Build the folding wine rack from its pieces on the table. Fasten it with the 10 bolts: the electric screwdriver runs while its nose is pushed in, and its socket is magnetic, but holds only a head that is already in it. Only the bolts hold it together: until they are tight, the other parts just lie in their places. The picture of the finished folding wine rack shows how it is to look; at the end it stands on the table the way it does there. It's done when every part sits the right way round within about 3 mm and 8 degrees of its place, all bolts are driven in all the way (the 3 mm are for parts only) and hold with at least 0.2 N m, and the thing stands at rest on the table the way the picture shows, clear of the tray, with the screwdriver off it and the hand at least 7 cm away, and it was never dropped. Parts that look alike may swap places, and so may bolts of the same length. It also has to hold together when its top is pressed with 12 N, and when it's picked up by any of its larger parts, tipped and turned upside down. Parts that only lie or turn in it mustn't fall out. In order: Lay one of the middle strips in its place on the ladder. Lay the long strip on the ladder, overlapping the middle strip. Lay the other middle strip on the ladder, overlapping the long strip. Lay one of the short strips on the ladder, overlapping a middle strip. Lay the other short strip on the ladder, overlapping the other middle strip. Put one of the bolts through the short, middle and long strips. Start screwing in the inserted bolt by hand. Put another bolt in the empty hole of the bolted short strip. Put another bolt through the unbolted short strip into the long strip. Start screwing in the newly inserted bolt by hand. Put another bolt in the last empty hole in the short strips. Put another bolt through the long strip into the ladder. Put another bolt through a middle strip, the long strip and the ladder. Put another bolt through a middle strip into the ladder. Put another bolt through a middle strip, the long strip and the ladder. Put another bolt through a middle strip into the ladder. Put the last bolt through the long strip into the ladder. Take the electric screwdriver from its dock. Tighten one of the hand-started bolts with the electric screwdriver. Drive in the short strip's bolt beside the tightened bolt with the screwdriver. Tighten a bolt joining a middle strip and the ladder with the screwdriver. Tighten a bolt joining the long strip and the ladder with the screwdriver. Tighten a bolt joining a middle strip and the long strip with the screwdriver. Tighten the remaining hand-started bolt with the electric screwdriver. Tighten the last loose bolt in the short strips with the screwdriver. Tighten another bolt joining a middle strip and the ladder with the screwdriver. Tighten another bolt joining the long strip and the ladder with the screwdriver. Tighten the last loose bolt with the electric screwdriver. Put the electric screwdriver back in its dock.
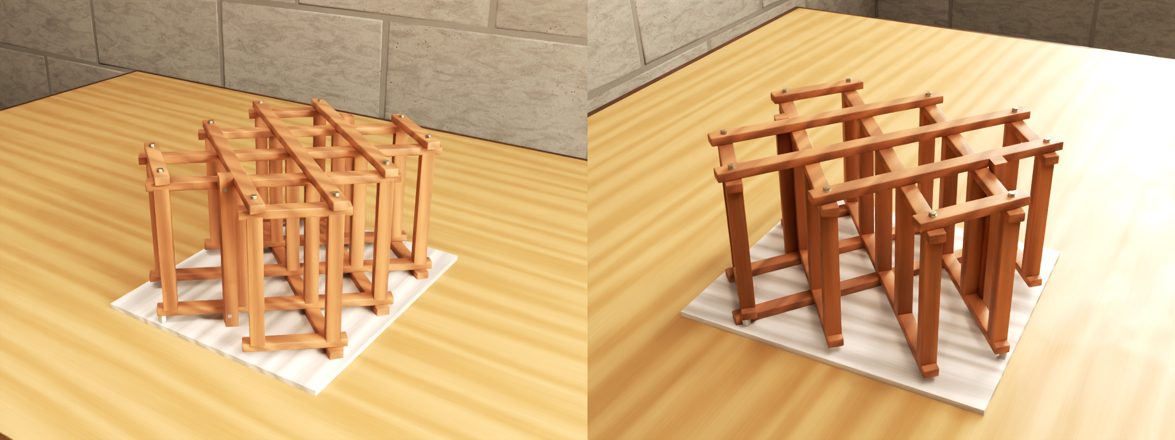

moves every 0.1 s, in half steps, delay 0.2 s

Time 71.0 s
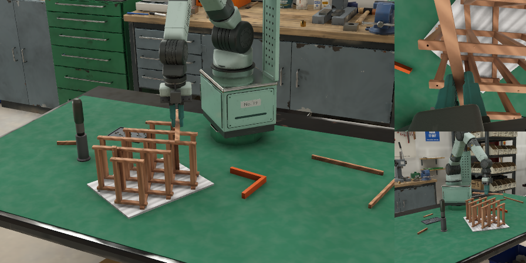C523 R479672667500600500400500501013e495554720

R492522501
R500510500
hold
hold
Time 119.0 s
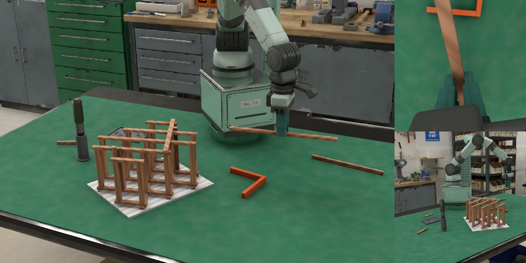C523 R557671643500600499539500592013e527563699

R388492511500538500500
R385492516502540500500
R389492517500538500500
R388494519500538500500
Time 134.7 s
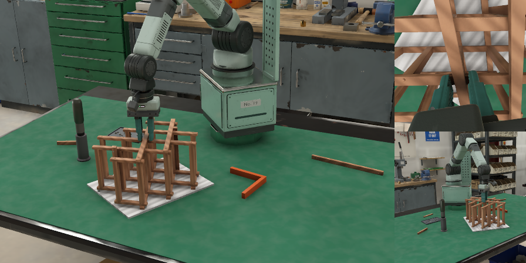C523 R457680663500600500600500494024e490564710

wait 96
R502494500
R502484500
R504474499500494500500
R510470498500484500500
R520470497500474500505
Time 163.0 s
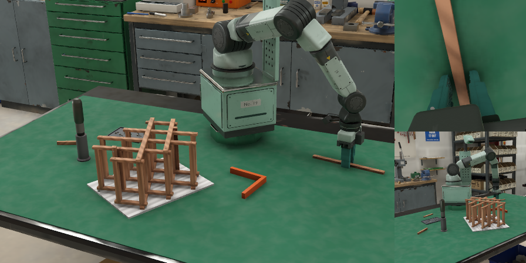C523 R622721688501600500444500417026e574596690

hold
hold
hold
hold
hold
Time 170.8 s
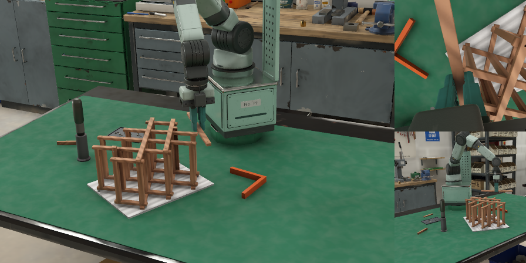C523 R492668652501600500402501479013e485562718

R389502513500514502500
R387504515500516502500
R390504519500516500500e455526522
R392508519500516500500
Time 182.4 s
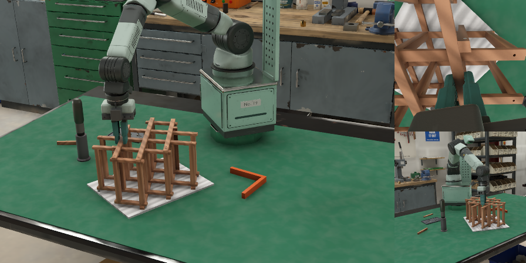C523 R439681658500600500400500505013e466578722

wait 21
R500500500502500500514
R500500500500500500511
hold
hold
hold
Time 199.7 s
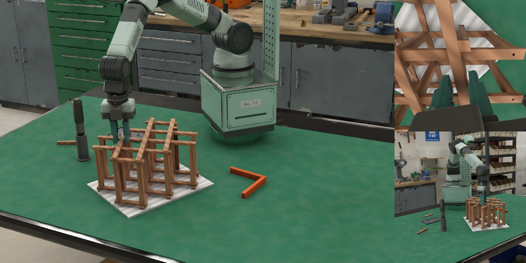C523 R439679658500600500400500505024e467576721

R469430534500528500500
R456426550500532500503
R446426564500534500500
R444430566500534500500
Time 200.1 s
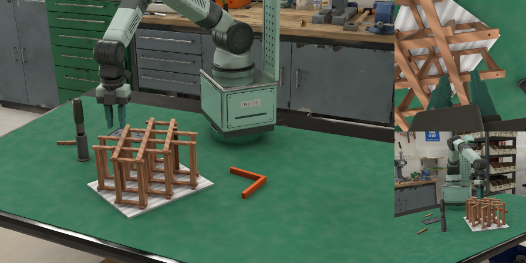C523 R433665665500600499403500523031e470569728

R441436571502536500500
R442446573502534500503
R436456578500534500500
R435464580500534500500
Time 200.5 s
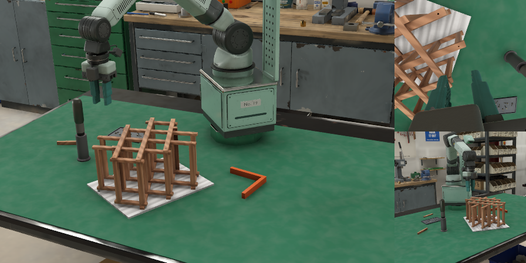C523 R423653678500600500410500544034e471564735

R435474584500534500500
R438484588500534500500
R438494590500534500500
R438504590500534500500
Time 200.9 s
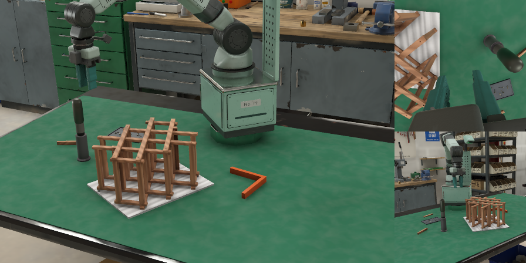C523 R407646697500600499426500567034e469562745

R440514589500534500500
R443524591500536500500
R446532588500534500500e472524535
R450542588502534500500
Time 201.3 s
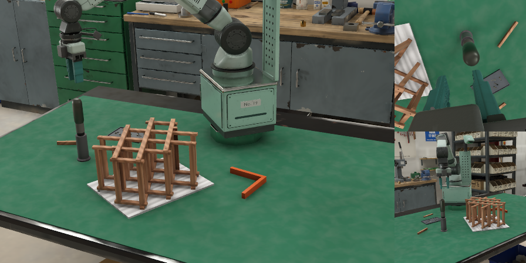C523 R395648716500600499445500583034e464565751

R450552588502536502500
R453560583500534502500
R458568574500532500500
R463574567500532500500
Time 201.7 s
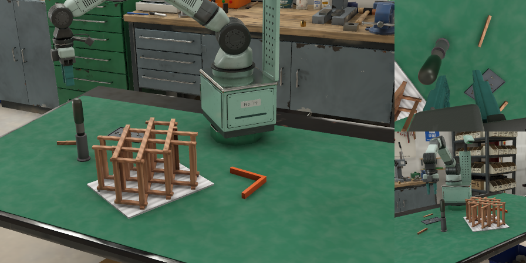C523 R384658734499600500467500594034e457572758

R469582554500530502500
R477586541500526502500
R485594529500522500500
R489594520500518500500
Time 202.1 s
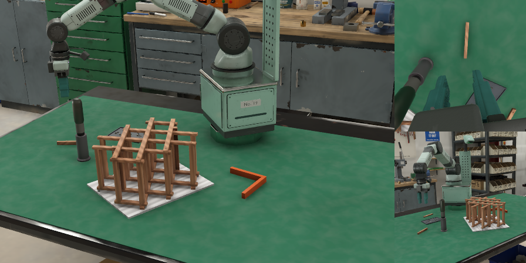C523 R378672745499600500486500599034e452579761

R492594512500516502500
R497592505500514502500
R500588500500512500500
R500582500500510500500
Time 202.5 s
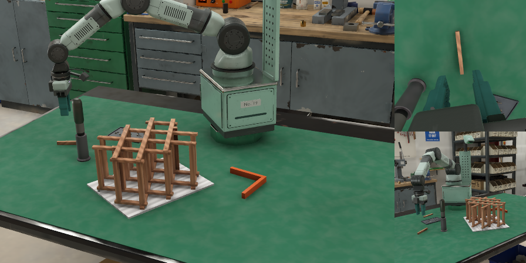C523 R376694748499600500500500600034e445594761

R500562500500508500500
R500540500
R498518500
R500508500
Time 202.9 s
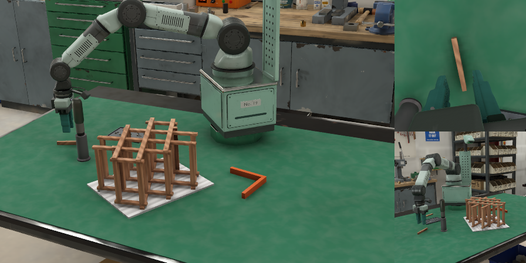C523 R376707748500600500506500600034e442602760

hold
hold
hold
hold
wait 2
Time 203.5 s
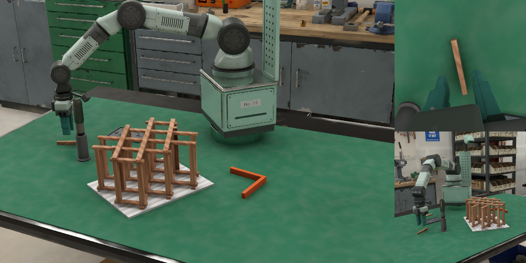C523 R376709748500600500506500600034e442603760

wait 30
R500502500500500500496
R500510502
R503520504500500500490
R505536505
R505548505
R503542506
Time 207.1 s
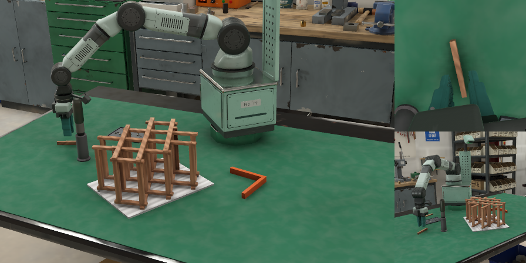C523 R376713749500600500506500600024e441606760

R501520508
R500506510
R500498510
R500496510
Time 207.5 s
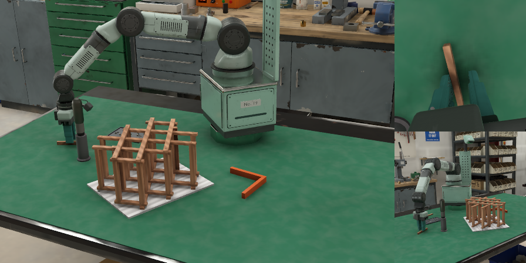C523 R377718751500600500506500600024e440610761

R500494510
hold
hold
hold
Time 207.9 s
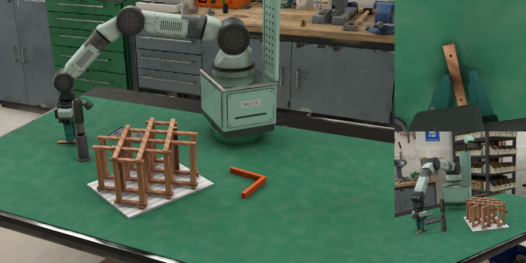C523 R377717753499600500506500600024e441609762

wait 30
R500500500500500500505
R499504496
R498510490
R500514490500500500497
R499514496
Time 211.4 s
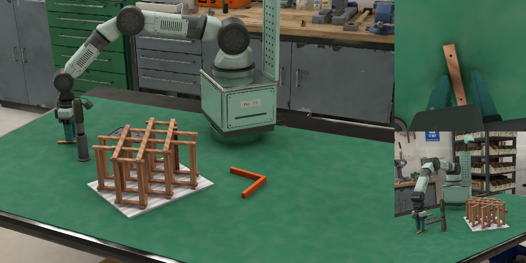C523 R377718752500600500506500600029e440610761

R498510500
R500508500
R500504500
R500504500
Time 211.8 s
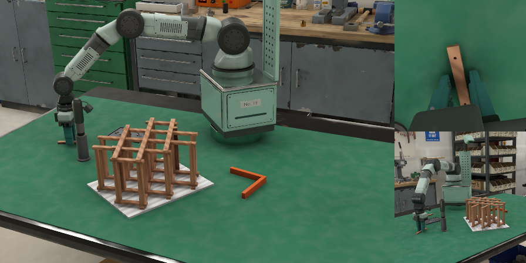C523 R377720751500600500506500600026e440612761

hold
hold
hold
hold
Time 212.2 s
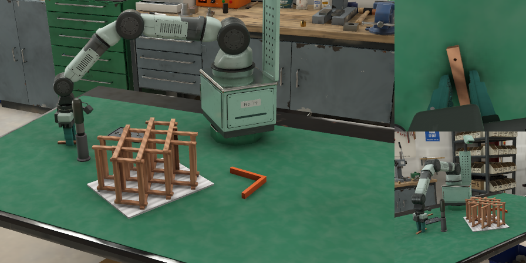C523 R376721751500600500506500600026e440612761

Re500496490
hold
R500500500
R500502500
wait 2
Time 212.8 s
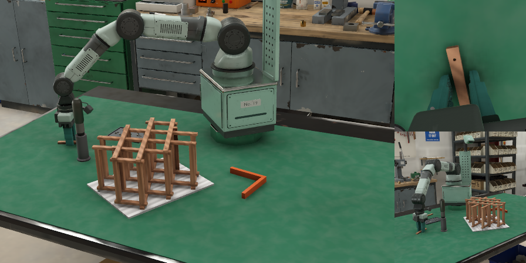C523 R376721751499600500506500600026e440612759

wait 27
R500502500500500500474
hold
hold
hold
hold
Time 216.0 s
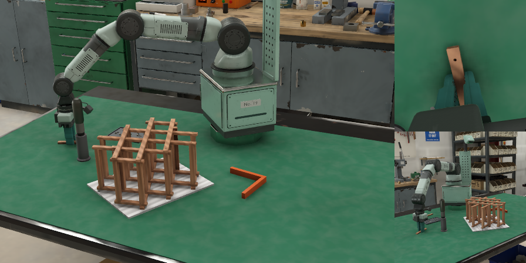C523 R376721751500600500505500600013e440612759

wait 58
R502496500
R502486502
R498466500500496502500
R498444500500490500500
R498422500500484500500
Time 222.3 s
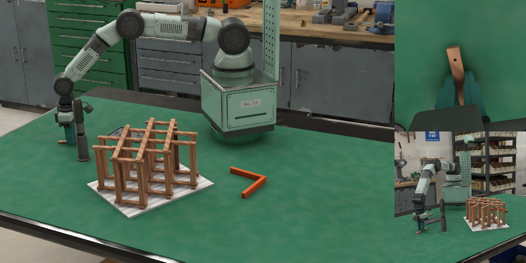C523 R377720751500600500505500600013e440611759

R500402500500480500500
R500392500500478500500
R500390500500478498500
R501392496500476498500
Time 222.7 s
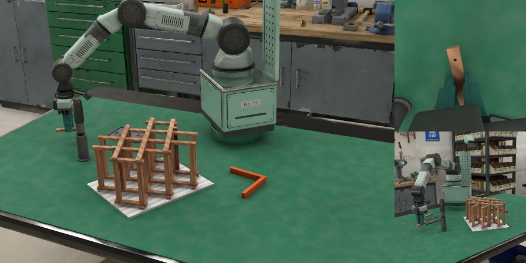C523 R377702751499600500493500600013e444595761

R504394489500474500500
R508396476500472500500
R514404461500470498500
R520416442500466498500
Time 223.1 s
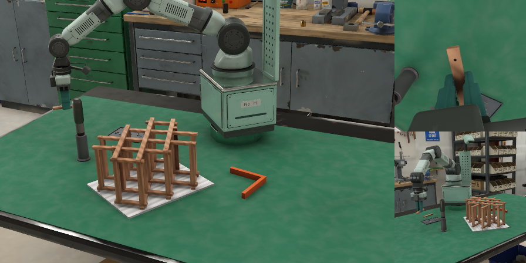C523 R377680749499600500475500597013e450583762

R530440424500464500500
R535458411500464500500
R540468402500464500500
R540476404500464498500
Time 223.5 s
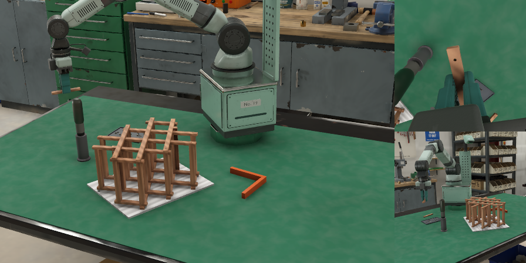C523 R381665739499600500456500590013e454576758

R542482401500464498500
R544488403500464500500
R548494400500464500500
R548498404500464500500
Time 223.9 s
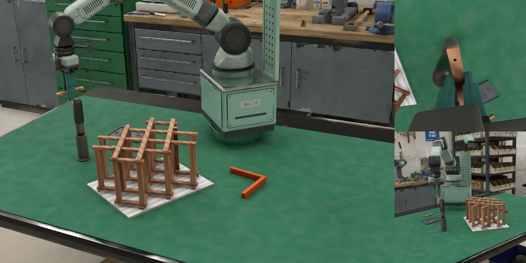C523 R390660719500600500434500575013e459571750

R548502402500464500500
R548508404500466500500
R549514406500464500500
R550520410498464500500
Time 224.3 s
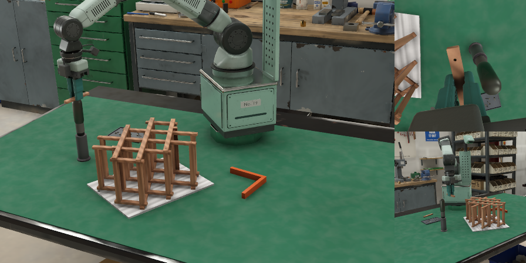C523 R400659698500600500417500555013e462570742

R553526408498464498500
R554532412500466498500
R552536414500464500500
R544542427500468500500
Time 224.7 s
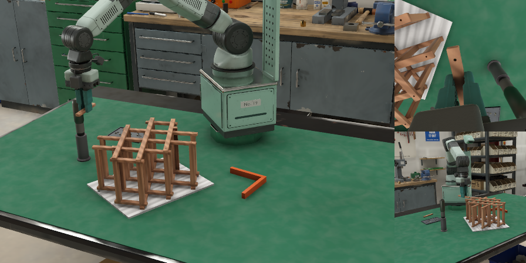C523 R411663679500600499405500532013e464573732

R533548446500472500500
R521546468500482500500
R508536486498492500500
R501522496
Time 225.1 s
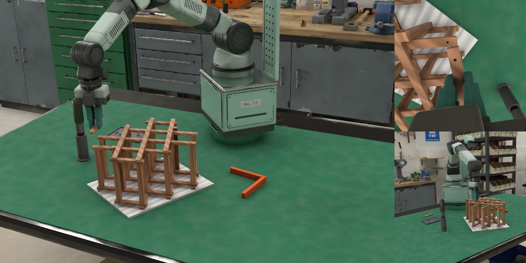C523 R421673663501600500400501507013e464580722

hold
hold
hold
hold
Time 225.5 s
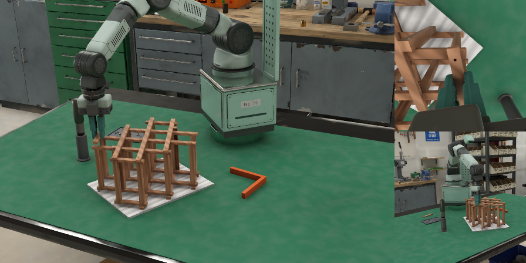C523 R421677662500600499400501506013e463582721

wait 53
R500504502
R500510502502500500500
R500514502
R500514500
R498512500
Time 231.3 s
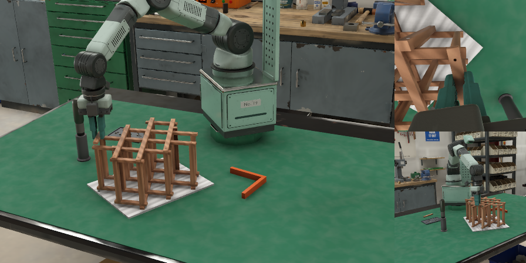C523 R421678662501600500400501506013e463583721

R500508500
R500504500
hold
hold
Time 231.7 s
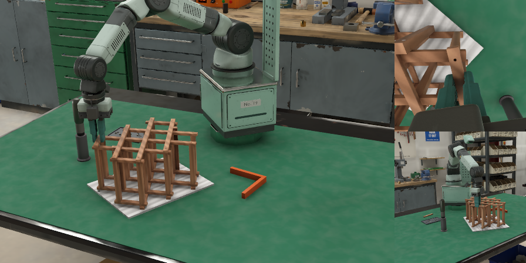C523 R421680662501600500400501506013e463584720

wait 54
R500500500500500500515
R500500500500500500511
hold
hold
hold
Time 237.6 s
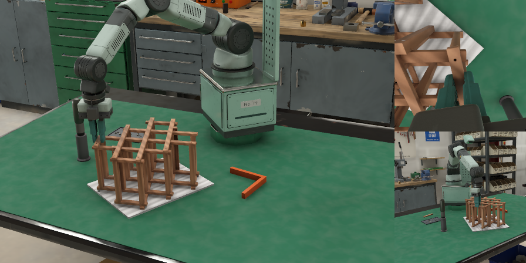C523 R421680662501600500400501506020e463584720

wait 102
R500498500
R500488500
R501476506500502500504
R501466520500512500500
R503464540500522500500
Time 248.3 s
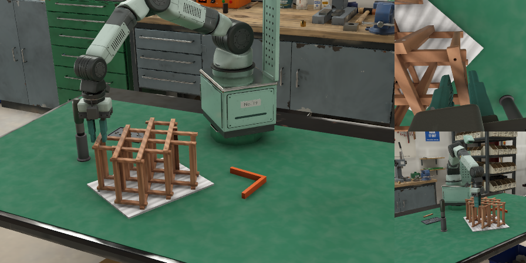C523 R421680662501600500400501506024e463583721

R505474566500532500500
R507488590500536500503
R509498602500536500500
R508504606500536500500
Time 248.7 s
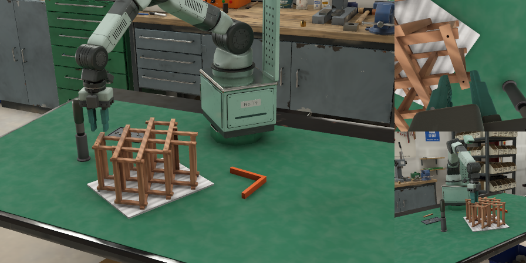C523 R422673673500600500403500523031e466572729

R509508610500538500500
R511510610502538500503
R514510605500536500500
R517512609500538500500
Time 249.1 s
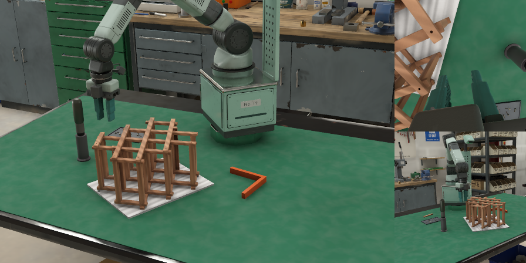C523 R424674695500600499412500548034e469563740

R521514608500536498500
R523514608502536498500
R523514608502536500500
R526514603500536500500
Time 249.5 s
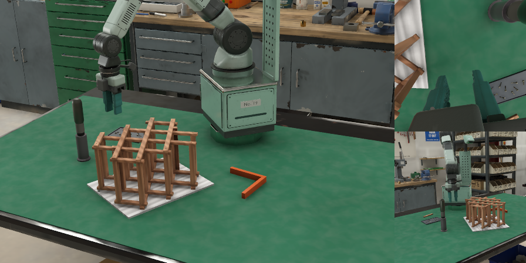C523 R427677718500600499428501570034e473557749

R530516604500536500500
R532516604500536500500
R534518602500536500500
R536520603502538500500
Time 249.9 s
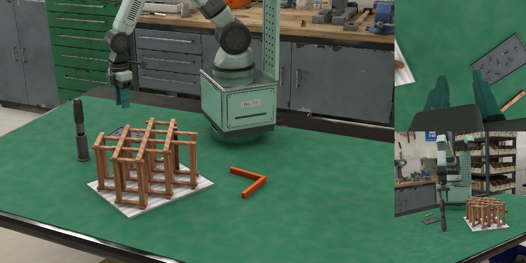C523 R433680740500600499449501586034e475553758

R538522601502538500500
R537522599500536500500
R541522598500536500500
R545524596502536500500
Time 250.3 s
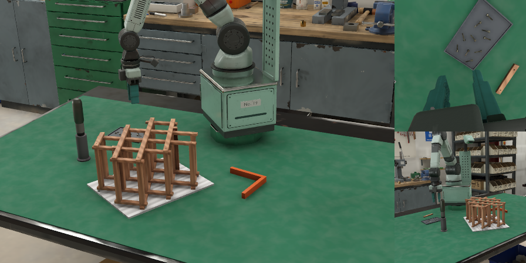C523 R440684761500600499474500597034e476552767

R548528589502536500500
R549536587500536500500
R543550576500534500500
R533564559502532500500
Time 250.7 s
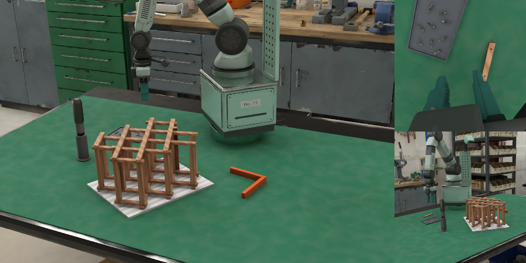C523 R449690781499600500500500600034e475554779

R523572539502526500500
R511568518500516500500
R505550505500508500500
R500532500
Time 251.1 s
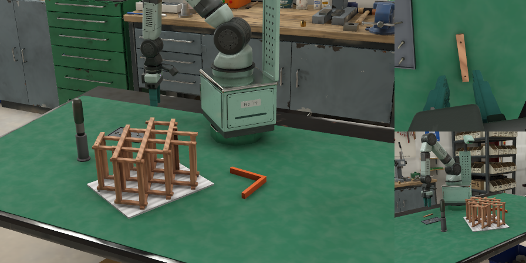C523 R456703792499600500521500598034e466565789

hold
hold
R500500500
hold
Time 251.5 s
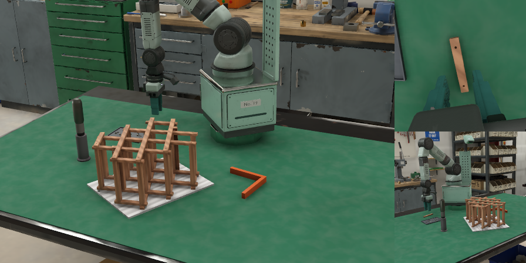C523 R456709792499600500523500597034e463569789

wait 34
R500502500500500500503
R500510500
R500522500500500500493
R502538500
R502544500500500500489
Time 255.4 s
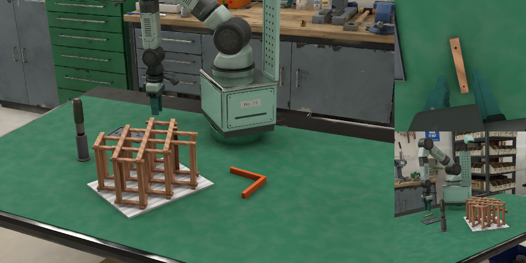C523 R456710792499600500523500597037e463570790

R500540500
R500528500
R500518500
R500510500
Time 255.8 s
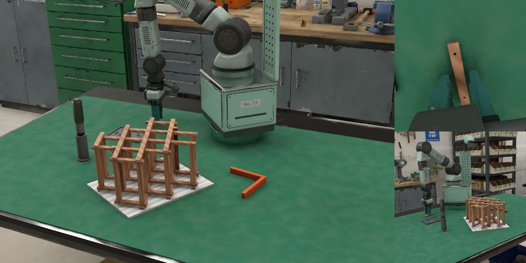C523 R456719792499600500523500597026e457579792

R500506500
R500504500
R500504500
hold
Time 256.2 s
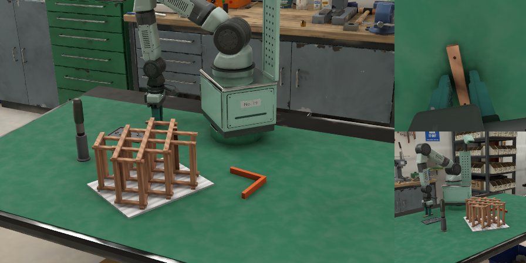C523 R456721792499600500523500597026e456580792

R500502500
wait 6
R500502500
hold
hold
hold
hold
